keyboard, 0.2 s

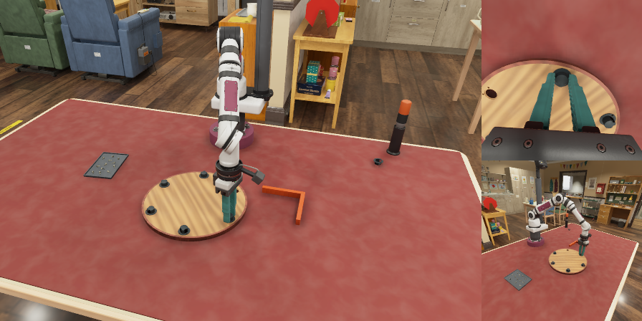R -24 696 803, 0 100 1, -46 1 -89, 21. Camera 724, 1 54 84, 100 -1 0

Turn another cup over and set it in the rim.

> z12
